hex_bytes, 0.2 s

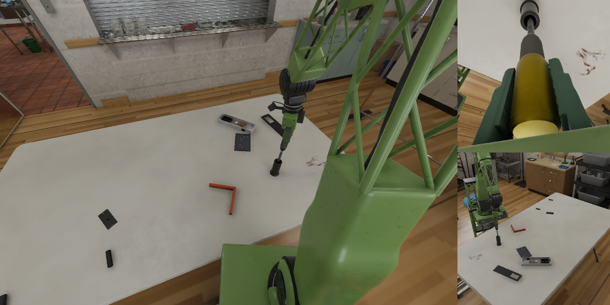R 246 495 528, 12 99 -4, 38 0 93, 34. Base. Head 2 48. Camera 747, 0 74 67, 100 0 0

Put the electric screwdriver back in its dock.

828805962800800800FFF800800800800800
